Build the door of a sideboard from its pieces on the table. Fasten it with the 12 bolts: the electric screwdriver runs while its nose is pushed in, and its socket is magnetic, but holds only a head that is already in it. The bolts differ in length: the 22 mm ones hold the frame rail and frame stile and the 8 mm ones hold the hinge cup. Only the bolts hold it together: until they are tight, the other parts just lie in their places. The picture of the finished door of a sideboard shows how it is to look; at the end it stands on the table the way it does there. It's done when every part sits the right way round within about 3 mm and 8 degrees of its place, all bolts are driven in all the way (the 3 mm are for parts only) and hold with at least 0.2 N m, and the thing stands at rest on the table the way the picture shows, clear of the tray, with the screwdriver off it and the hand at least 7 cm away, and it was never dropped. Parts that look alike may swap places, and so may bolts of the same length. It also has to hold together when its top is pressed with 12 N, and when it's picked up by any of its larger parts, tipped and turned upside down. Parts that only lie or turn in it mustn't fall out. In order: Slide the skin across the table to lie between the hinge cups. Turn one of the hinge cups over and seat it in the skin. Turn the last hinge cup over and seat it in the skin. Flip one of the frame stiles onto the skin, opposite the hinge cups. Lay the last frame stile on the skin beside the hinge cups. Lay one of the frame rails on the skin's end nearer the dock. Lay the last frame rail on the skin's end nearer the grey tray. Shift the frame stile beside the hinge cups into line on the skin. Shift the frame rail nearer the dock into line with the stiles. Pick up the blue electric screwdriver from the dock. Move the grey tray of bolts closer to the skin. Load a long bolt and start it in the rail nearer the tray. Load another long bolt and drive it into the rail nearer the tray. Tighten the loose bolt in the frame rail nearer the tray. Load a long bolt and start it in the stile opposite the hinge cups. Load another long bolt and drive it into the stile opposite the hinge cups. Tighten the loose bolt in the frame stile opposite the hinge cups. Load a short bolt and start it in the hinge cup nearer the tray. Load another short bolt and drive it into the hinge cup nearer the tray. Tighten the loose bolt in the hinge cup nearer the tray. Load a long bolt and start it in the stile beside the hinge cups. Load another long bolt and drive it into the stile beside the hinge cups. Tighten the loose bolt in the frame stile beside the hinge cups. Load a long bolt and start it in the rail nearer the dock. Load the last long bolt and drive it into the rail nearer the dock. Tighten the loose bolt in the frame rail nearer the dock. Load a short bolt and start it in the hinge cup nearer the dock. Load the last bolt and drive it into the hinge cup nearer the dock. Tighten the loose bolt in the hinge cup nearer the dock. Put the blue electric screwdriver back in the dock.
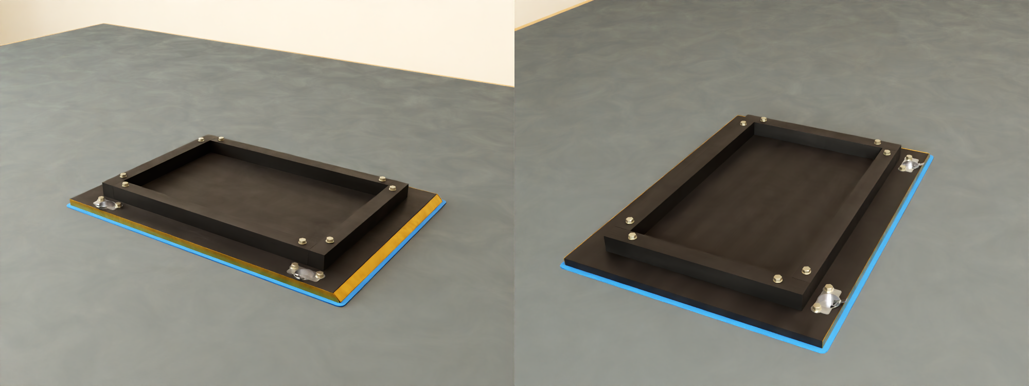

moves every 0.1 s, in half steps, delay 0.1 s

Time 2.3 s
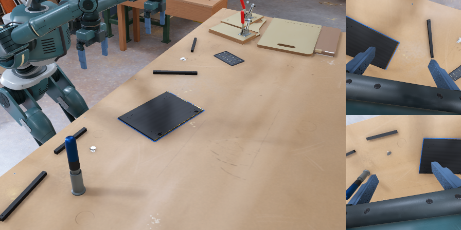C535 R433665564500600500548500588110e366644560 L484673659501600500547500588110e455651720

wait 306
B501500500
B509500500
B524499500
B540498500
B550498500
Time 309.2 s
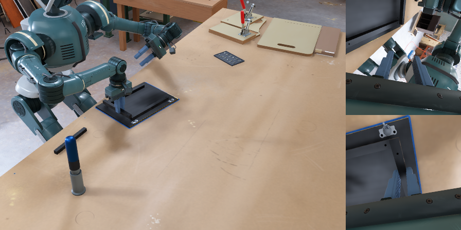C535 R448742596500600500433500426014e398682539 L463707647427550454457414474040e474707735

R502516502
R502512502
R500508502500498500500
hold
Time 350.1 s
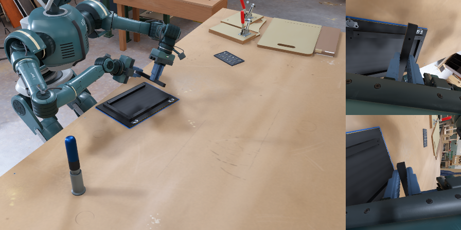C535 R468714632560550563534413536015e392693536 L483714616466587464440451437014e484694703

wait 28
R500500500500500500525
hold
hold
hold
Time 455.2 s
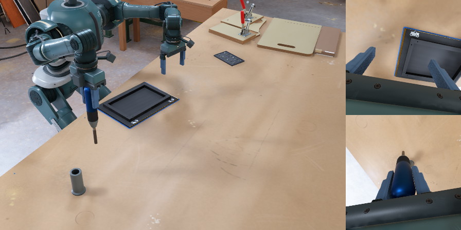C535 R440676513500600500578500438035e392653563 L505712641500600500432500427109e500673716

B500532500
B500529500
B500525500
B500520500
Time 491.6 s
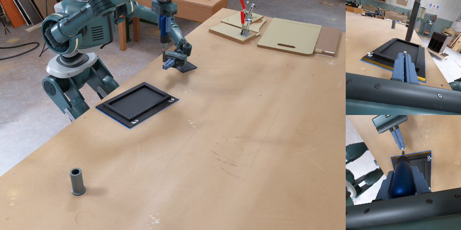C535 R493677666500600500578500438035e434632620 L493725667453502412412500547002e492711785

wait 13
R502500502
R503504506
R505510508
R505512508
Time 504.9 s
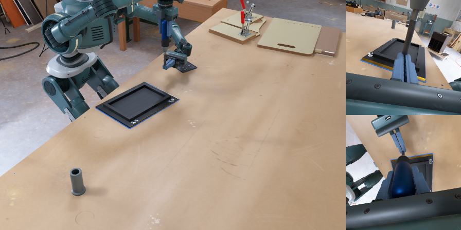C535 R494683668500600499578500438035e436634621 L493725667453502412412501547004e492711785

hold
hold
L500500502
L503500506
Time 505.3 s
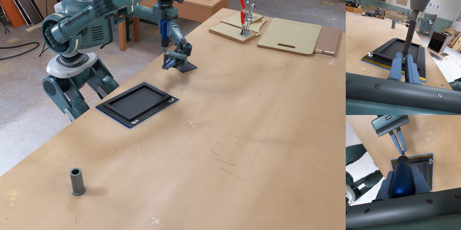C535 R494683668500600500578500438035e436634621 L493725667453502412412501547008e492711785

R500496500 L505498512500498502500
L512494521502496502500
R498494498 L517486526507492505500
R496492496e493492507 L521474530511486513500
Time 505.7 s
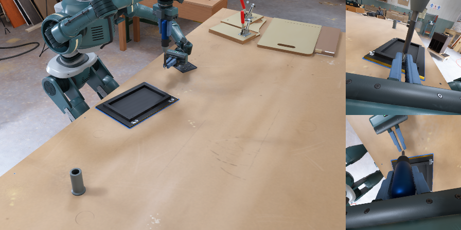C535 R494682668499600500578500438035e436634621 L496724671456503410410498544008e491709788

R487488493 L521462528516476518500
R472488483 L521448524523466524500
R457494474 L518442518527462527500
R446506465 L516444516527462529500
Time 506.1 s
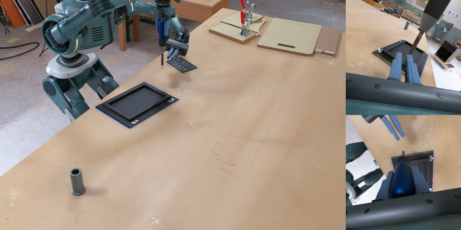C535 R488681664500600500578500438035e431632616 L500714676476512404405477521008e488697799

R444514464 L516448516525464528500
R450518467 L514456515521470524500
R461520474 L511464513516474520500
R466522477498500502500 L509470511516476518500
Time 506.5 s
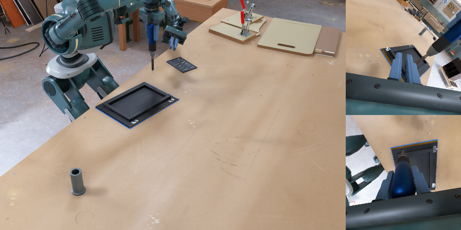C535 R478685658500600500578500438035e424632606 L503704679495525403409459494008e486684805

R470520479 L509472511516476518500e493454509
R476518484e482502480 L509478513516474520500
R481520488 L509486513518474520500e494472505
R483520492e489512487 L512492517520472522500
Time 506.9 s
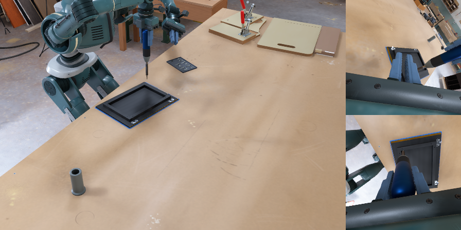C535 R472691654499600499578500438035e420632601 L505699682509537408418449472008e484677806

R489512495 L514494519523466526500e502476496
R494512497 L517506524527458531500
R500502498 L517506524530456533500
L513516527530456533500
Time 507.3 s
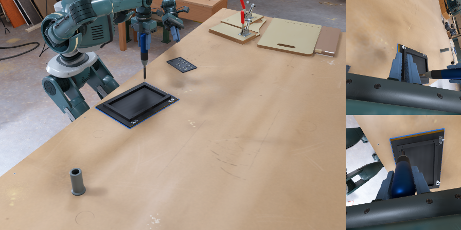C535 R470693653499600499578500438035e420633599 L509699687523557421442443442008e486673805

L513518527530456533500e523472471
L511522529530456533500
L509532529530456533500
L507546529530456533500
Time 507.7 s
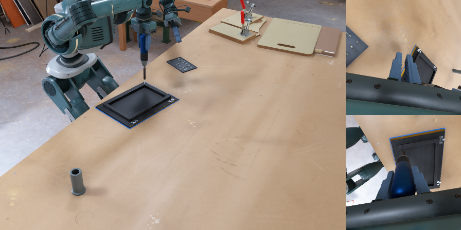C535 R470693653499600499578500438035e419634599 L511704693529578445480449417008e491667798

L507564529532456533500
L505574528532458533500
L505580528529458531500
L505582530529458531500e528498457
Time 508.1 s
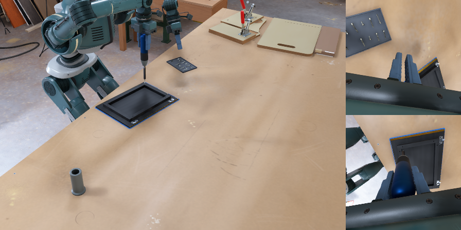C535 R471693653499600499578500438035e419634599 L513720699521594472519468407008e497666789

L503582530529458531500
L503578526527462527500
L500570520520470522500
L499556514516478516500
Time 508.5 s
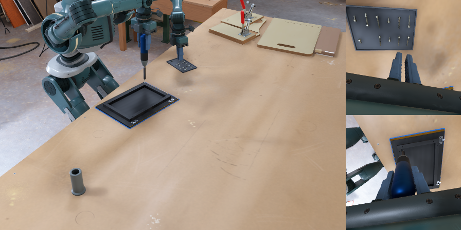C535 R471693653499600499578500438035e420633599 L513737704505600495548493413008e502668781

L499538508509486511500
L500522502
L500510500
L500502500500500500500
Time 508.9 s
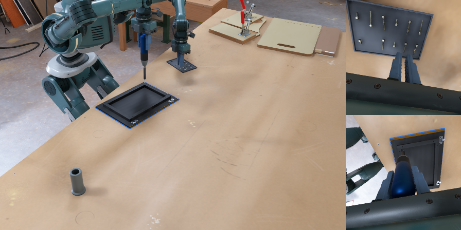C535 R471693653499600499578500438035e420633599 L513742705500600499554499416008e504670779

R500498500 L500500500
hold
hold
hold
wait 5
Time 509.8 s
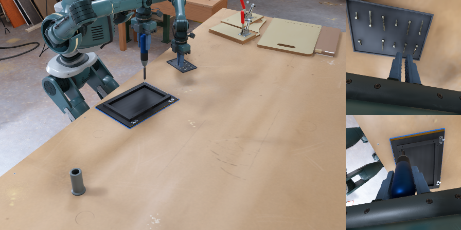C535 R471693653499600499578500438035e420633599 L513742705500600500554500416008e504670779

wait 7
R500498502 L502502502
R503500506 L506506503
R507504509 L509512507
R509506511 L509518507
R507506509 L507518505
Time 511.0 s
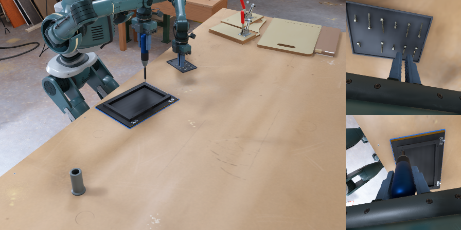C535 R472694654499600499578500438035e421634600 L515744706500600500554500416008e504671779

R505508506 L504514504
R502510502 L502512502
R500510500 L500510500
R500508500
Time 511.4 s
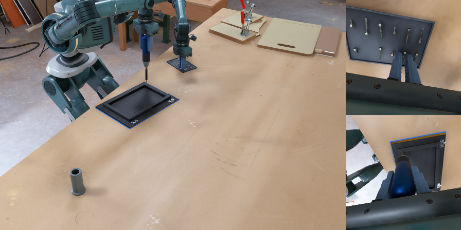C535 R472696655499600499578500438035e423634601 L516747707500600500554500416008e504673779

R500506500
R500504500
hold
hold
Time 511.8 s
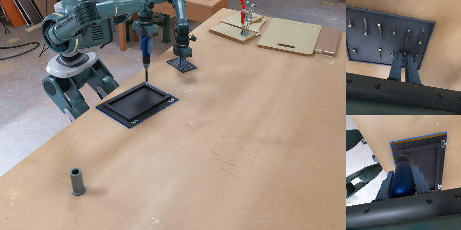C535 R473698655499600499578500438035e423635601 L516748707500600500554500416008e504673779

L500502500500500500491
hold
hold
R500498500
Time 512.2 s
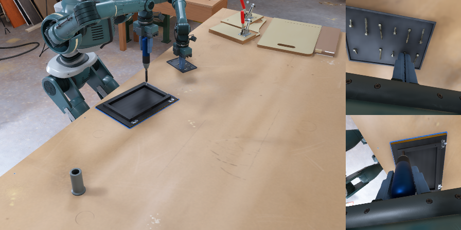C535 R472698655499600499578500438035e423635601 L516748707500600500554500416001e504673779

hold
hold
hold
L500502500
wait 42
R500500500 L500500500
R500502500 L500494500
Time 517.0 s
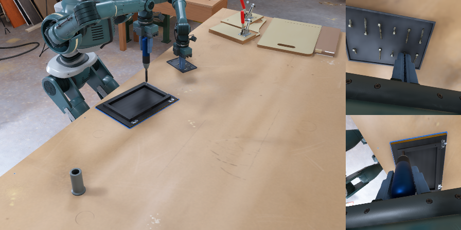C535 R472698655499600499578500438035e423635601 L516748707500600500554500416002e504673779

R500506500 L500486500
R500508500 L500476500
R500510500 L502472500498502496500e495482507
R500512500 L502474500495508492500
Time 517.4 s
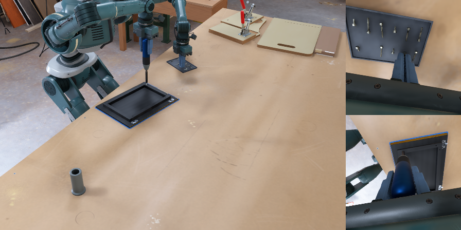C535 R473700655499600499578500438035e423636600 L516743707501600499554498416002e503670780

R500510500 L502478500491514491500
R500510500 L504482500486520485500
R500512500 L508488497484524482500
R500510500 L508488497482526482500
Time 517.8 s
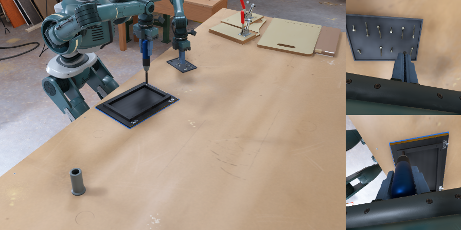C535 R473701655499600499578500438035e424637600 L517739706511599489541486410002e500670786

L506488497482526482500
R500508500 L506488497482526480500
L506488495482526480500
R500508500 L504488496482526480500
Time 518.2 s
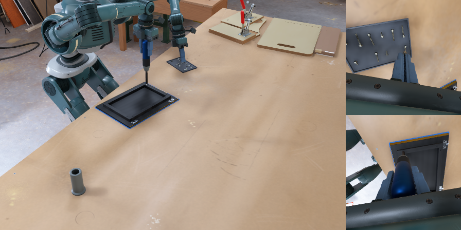C535 R473702655499600499578500438035e424637600 L518736706521594473519469407002e495672794

L504488498482526480500
L504488498482526480500
R500508500 L504486498482526482500
L502486496482526482500
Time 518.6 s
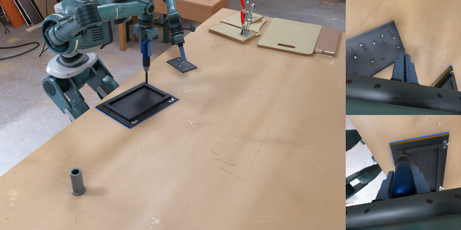C535 R473702655499600499578500438035e424637600 L518734705528585456495455411002e488675803

L499488492482526480500
R500508500 L497490486482526480500
L496490482482526482500
L494492481482526482500
